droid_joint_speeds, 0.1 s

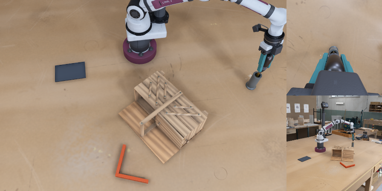R joints -64 53 54 -31 76 25, 284 496 160, 19 8 -98, 35 -94 0, 33. Camera 879 -82 1090, -49 5 -87, 13 99 -1

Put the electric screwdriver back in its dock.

[0.00, 0.08, 0.14, 0.07, -0.26, 0.12, 0.71]
